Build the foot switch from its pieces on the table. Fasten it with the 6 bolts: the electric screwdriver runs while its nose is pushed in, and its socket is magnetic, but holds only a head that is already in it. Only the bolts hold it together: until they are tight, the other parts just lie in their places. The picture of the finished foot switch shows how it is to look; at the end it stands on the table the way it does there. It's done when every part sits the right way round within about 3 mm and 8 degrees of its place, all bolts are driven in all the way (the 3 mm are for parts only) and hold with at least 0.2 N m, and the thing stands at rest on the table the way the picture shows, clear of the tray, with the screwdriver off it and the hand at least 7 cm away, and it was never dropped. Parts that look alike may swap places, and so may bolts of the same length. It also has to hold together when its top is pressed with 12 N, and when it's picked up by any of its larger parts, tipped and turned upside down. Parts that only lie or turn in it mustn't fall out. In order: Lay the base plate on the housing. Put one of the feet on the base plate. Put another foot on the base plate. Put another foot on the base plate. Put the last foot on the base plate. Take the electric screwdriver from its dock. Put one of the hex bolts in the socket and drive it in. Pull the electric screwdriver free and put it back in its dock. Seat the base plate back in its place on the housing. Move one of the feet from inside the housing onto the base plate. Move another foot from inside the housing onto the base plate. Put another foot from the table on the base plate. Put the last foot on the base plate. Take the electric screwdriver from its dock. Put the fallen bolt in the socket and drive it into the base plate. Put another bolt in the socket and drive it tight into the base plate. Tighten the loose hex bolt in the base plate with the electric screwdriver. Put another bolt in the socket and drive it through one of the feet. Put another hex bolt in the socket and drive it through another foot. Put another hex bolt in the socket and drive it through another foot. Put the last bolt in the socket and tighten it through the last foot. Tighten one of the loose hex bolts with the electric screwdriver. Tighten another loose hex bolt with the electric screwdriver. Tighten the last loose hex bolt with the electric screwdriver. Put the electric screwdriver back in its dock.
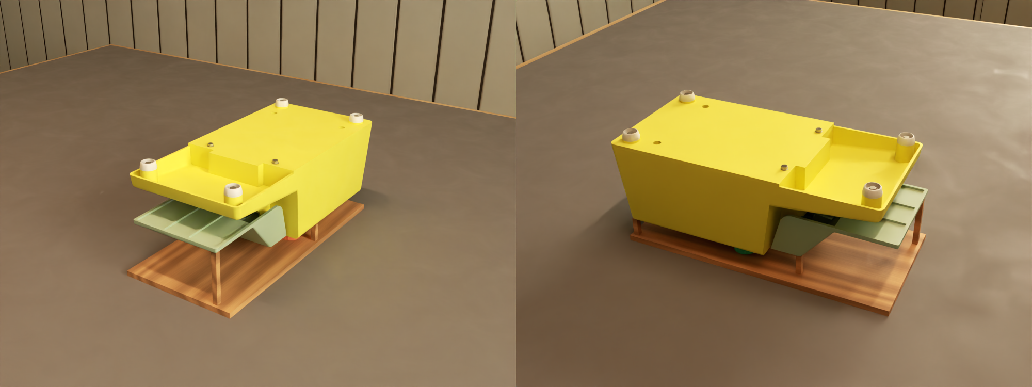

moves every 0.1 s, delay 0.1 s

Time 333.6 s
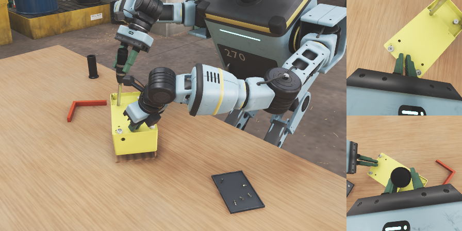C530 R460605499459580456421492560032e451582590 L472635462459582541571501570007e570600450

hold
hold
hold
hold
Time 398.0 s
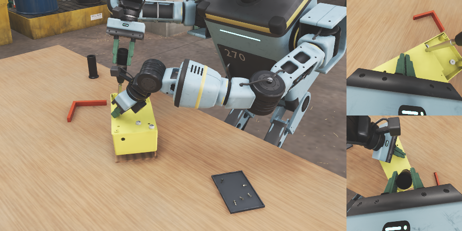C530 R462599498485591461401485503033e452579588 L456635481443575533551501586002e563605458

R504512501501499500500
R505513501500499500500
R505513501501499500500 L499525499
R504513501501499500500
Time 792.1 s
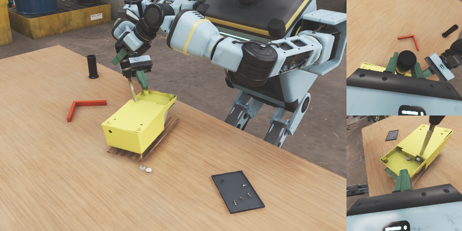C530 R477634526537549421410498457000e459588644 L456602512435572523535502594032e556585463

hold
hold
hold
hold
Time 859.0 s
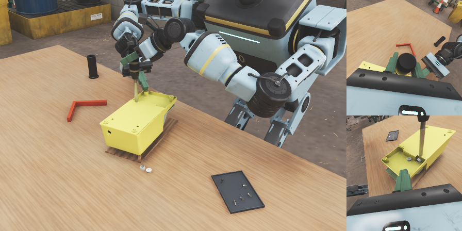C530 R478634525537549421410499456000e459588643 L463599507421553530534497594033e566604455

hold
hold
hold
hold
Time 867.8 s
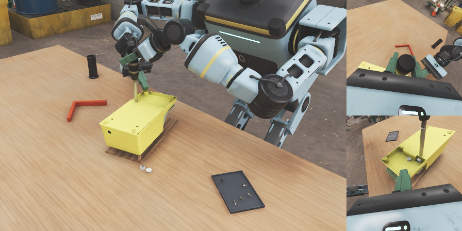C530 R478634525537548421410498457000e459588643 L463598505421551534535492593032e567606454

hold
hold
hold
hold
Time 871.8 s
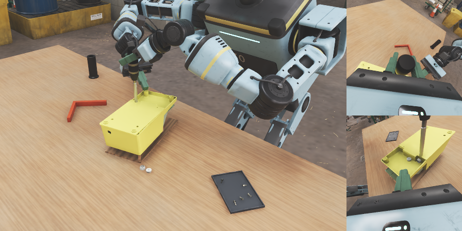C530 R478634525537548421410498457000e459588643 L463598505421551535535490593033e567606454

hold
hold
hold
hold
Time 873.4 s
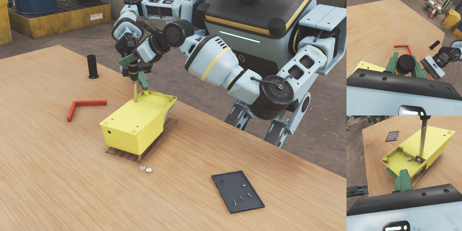C530 R478634525537548421410498457000e459588643 L462598504422550536535487593033e567607454

hold
hold
L497508490503499497500
hold
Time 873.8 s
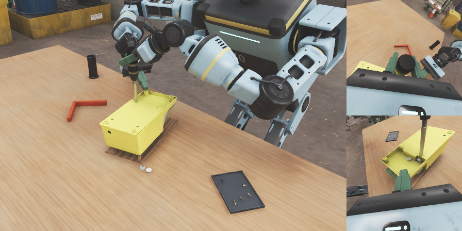C530 R478634525537548421410498457000e459588643 L463598504422550536535487593033e567607454

L497508490
hold
hold
hold
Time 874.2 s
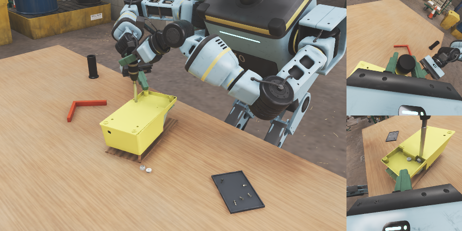C530 R478634525537548421410498457000e459588643 L463598504422550537535486593033e567607454

hold
hold
hold
hold
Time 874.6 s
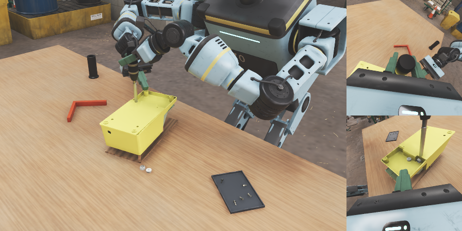C530 R478634525537548420410498457000e459588643 L463598504422550537535486593033e567607454

hold
hold
hold
hold
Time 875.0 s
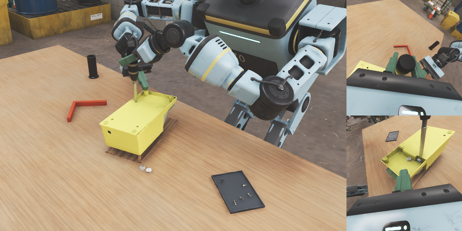C530 R478634525537548420410498457000e459588643 L463598504422550537535486593033e567607454

hold
hold
hold
hold
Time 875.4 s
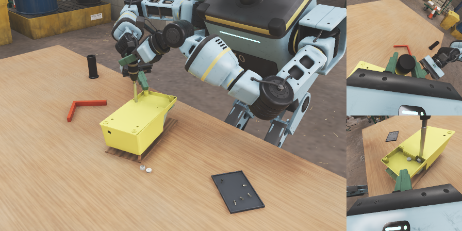C530 R478634525537548420410498457000e459588643 L463598504422550537535486593033e567607454

hold
hold
hold
hold
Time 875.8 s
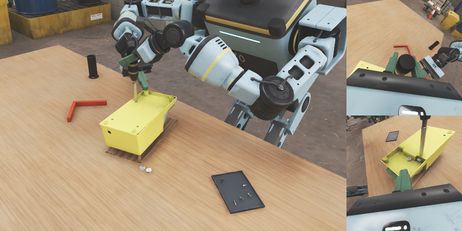C530 R478634525537548420410498457000e459588643 L463598504422550537535486593033e567607454

hold
hold
hold
hold
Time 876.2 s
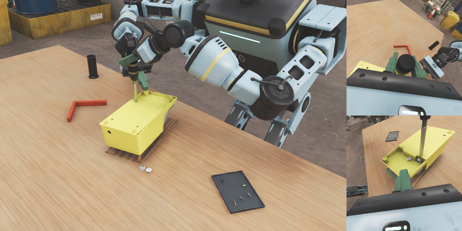C530 R478634525537548420410498457000e459588643 L463598504422550537535486593032e567607454

hold
hold
hold
L497508489501499496500
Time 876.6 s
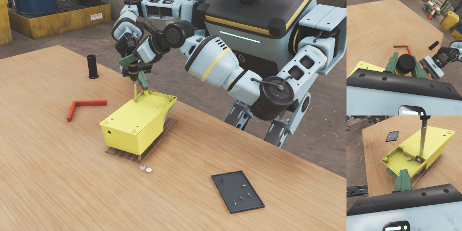C530 R478634525537548420410498457000e459588643 L463598504422549537535486593033e567607454

hold
R500517501
L497508488502499496500
R500518501 L496508487503499496500
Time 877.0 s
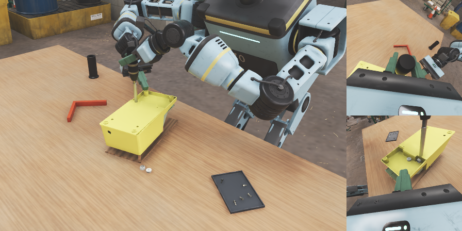C530 R478634525537548420410498457000e459588643 L463598504422550537535486593033e567607454

L496508487
R500519501 L496508486503499496500
L496508486504499496500
L496508486504499496500
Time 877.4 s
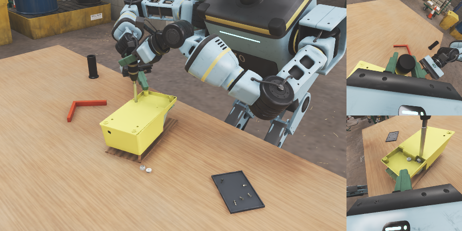C530 R478634525537548420410498457000e459588643 L463598504422550538535484592033e567607454

L496509486
R500520501
L496508486
hold
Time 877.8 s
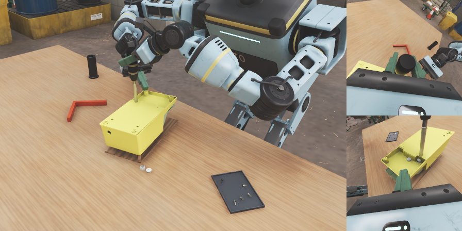C530 R478634525537547420410498457000e459588643 L463598504422550539536483592033e567607454

hold
hold
hold
hold
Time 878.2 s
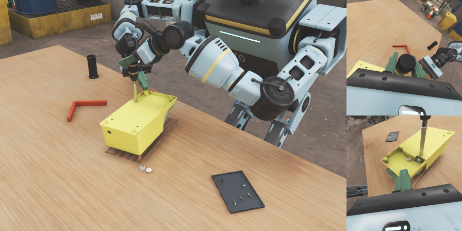C530 R478634525537547420410498457000e459588643 L463598504422549539536483592034e567608454

hold
hold
L497509491
L497508491
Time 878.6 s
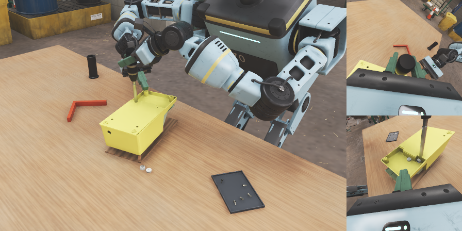C530 R477634525537547420410498457000e459588643 L462598502422550539535482592032e568607454

hold
hold
hold
hold
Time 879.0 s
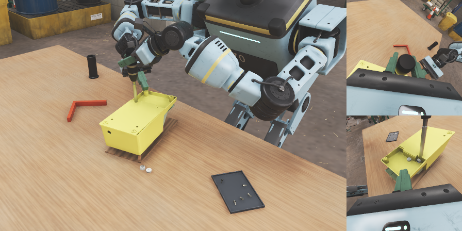C530 R477634525537547420410498457000e459588643 L462598502423550539535482592033e568607454

hold
hold
hold
hold
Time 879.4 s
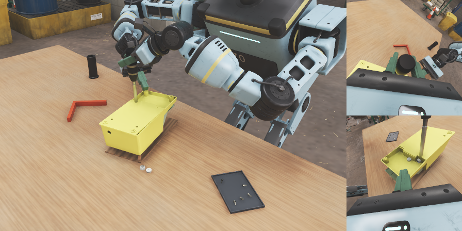C530 R477634525537547420410498457000e459588643 L462598502422550539535482592033e568607454

hold
hold
hold
hold
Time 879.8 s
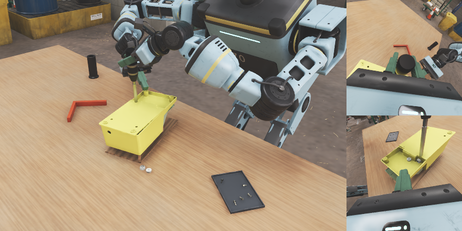C530 R477634525537547420410498457000e459588643 L462598502422550539535482592033e568607454

hold
hold
hold
L496509492
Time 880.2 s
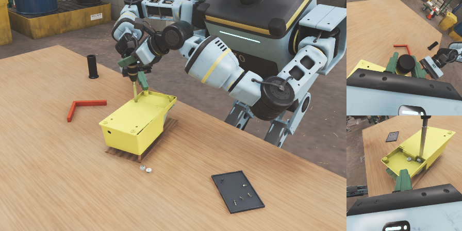C530 R477634525537547420410498457000e459588643 L462598502423550539535482592033e568607454

L497509492
hold
hold
L497509491502499497500
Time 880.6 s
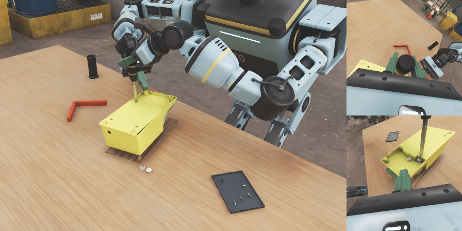C530 R477634525537547420410498457000e459588643 L462598502422550539535482592032e568607454

L496509491502499497500
L496509490502499496500
L496509490503499497500
L496510489503500497500
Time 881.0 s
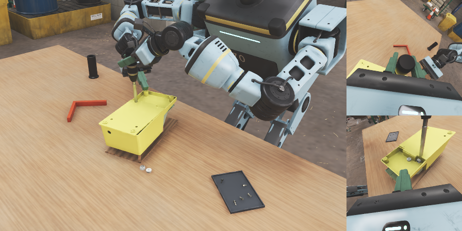C530 R477634525537547420410498457000e459588643 L462598502422549539534481592033e568607454

L496510490503500497500
hold
L497509493501499497500
hold
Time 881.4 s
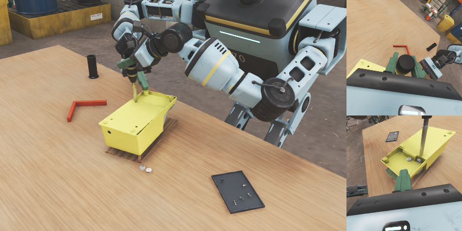C530 R477634525537548420410498457000e459588643 L462598500423549541534478591033e568608454

hold
hold
hold
hold
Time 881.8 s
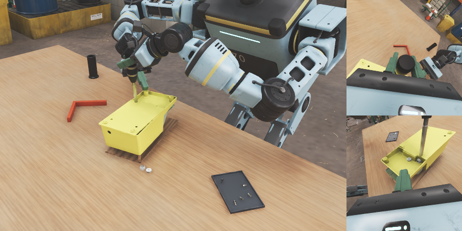C530 R477634525537548420410498457000e459588643 L462598500423549541534478591033e568608454

hold
hold
hold
L497509495
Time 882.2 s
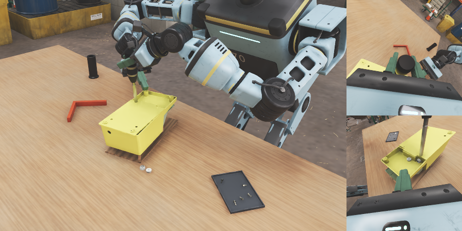C530 R477634525537548420410498457000e459588643 L462598500423549541534478591032e568608454

hold
hold
hold
hold
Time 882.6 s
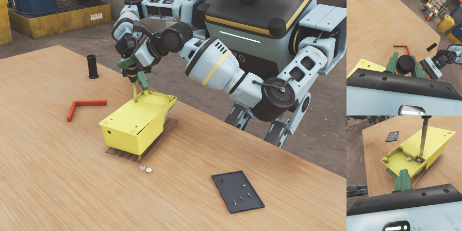C530 R477634525537548420410498457000e459588643 L462598500423549541534478591032e568608454

hold
hold
hold
hold
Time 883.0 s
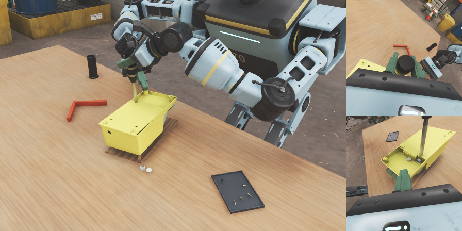C530 R477634525537547420410498457000e459588643 L462598500423549541534478591033e568608454

L497510494
hold
L497509495
hold
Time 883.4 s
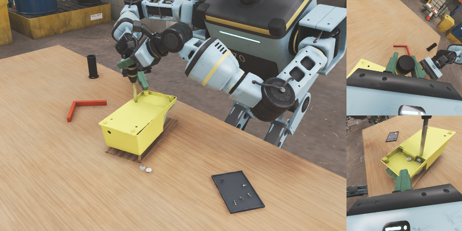C530 R477634525537547420410498457000e459588643 L462598500423549541534478591033e568608454

hold
hold
hold
hold
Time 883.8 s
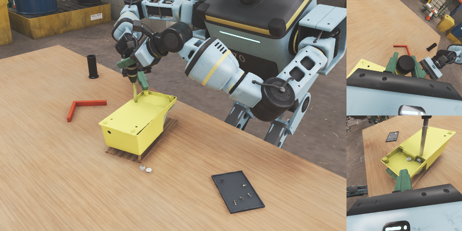C530 R477634525537547420410498457000e459588643 L462598500423549541534478591033e568608454

hold
hold
hold
hold
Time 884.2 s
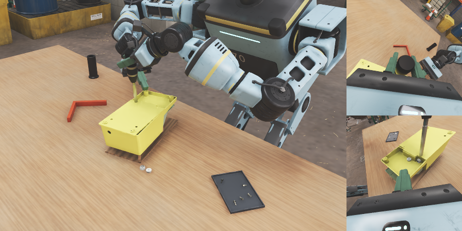C530 R477634525537548420410498457000e459588643 L462598500423549541534478591032e568608454

L497510495
L497510495
hold
hold
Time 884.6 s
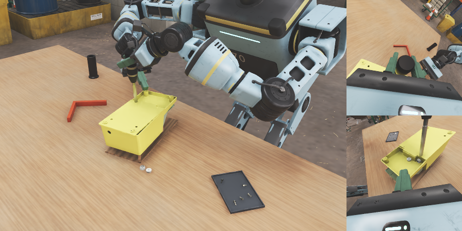C530 R477634525537547420410498457000e459588643 L462598500423549540534478592033e568608454

hold
hold
hold
hold
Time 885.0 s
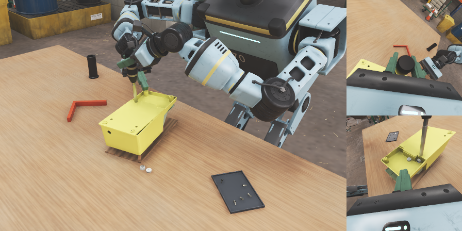C530 R477634525537547420410498457000e459588643 L462598500423549541534478591033e568608454

hold
hold
hold
hold
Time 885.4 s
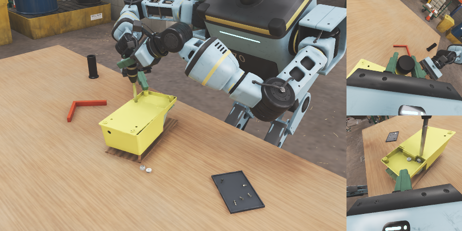C530 R477634525537548420410498457000e459588643 L462598500423549541534478591033e568608454

hold
hold
hold
hold
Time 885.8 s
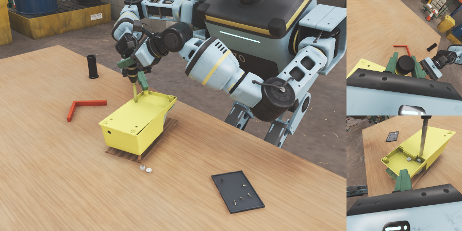C530 R477634525537548420410498457000e459588643 L462598500423549540533478592033e568608454

hold
hold
hold
hold
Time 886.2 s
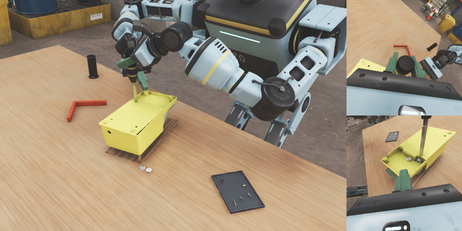C530 R477634525537547420410498457000e459588643 L462598500423549540534478592033e568608454

hold
L497510494
hold
hold
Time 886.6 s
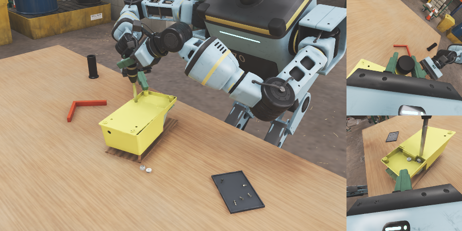C530 R477634525537547420410498457000e459588643 L462598500423549541534478591033e568608454

L497509495
hold
hold
hold
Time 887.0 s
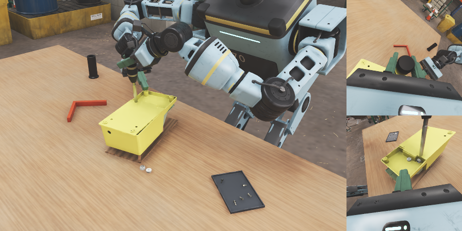C530 R477634525537547420410498457000e459588643 L462598500423549540534478591033e568608454

hold
hold
hold
hold
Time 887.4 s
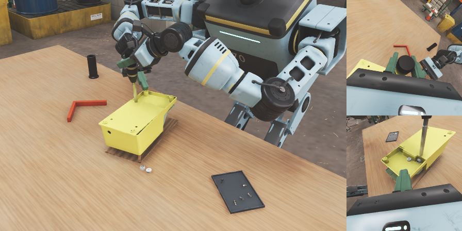C530 R477634525537547420410498457000e459588643 L462598500423549541534478591033e568608454

hold
hold
L498510494501500497500
R500519501 L497510493
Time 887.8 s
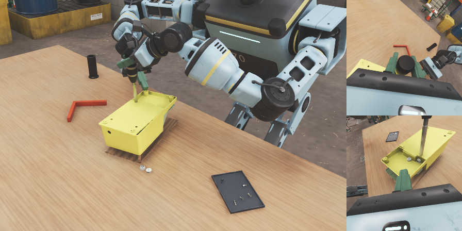C530 R477634525537547420410498457000e459588643 L462598500423549541534478591033e568608454

L497510492503499497500
L497509492503499497500
L497510492503500497500
R500518501
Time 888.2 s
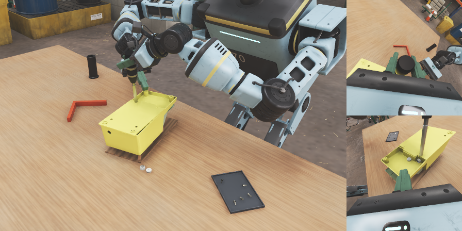C530 R477634525537548420410498457000e459588643 L462598499423548541534476591033e568608454

L497509496502500497500
hold
hold
hold
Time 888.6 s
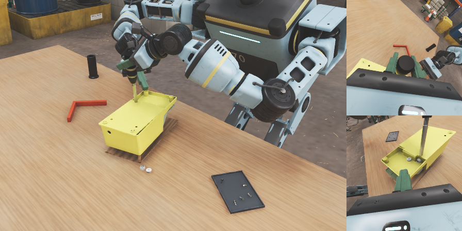C530 R477634525537548420410498457000e459588643 L462598498423548542534475591033e568608454

hold
hold
hold
hold
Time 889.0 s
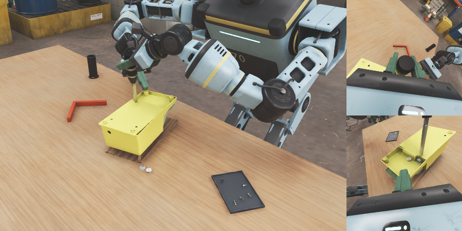C530 R477634525537548420410498457000e459588643 L462598498423548542534474591032e568609454

hold
hold
hold
hold
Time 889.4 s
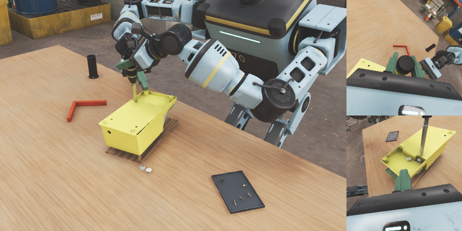C530 R477634525537548420410498457000e459588643 L462598498423548542534474591033e568609454

hold
hold
hold
hold
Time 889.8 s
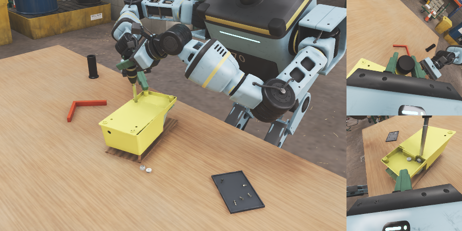C530 R477634525537548420410498457000e459588643 L461598498423548542534474591032e568609454

hold
hold
hold
hold
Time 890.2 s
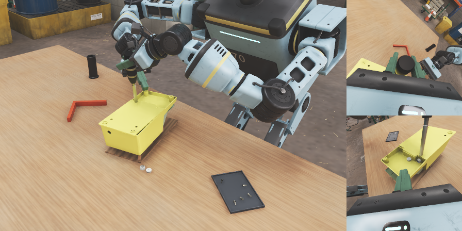C530 R477634525537548420410498457000e459588643 L461598498423548542534474590033e568609454

hold
hold
hold
hold
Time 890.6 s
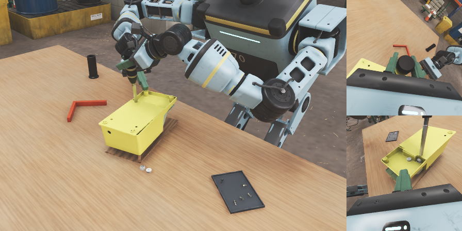C530 R477634525537548420410498457000e459588643 L461598498423548542534474591033e568608454

hold
hold
hold
hold
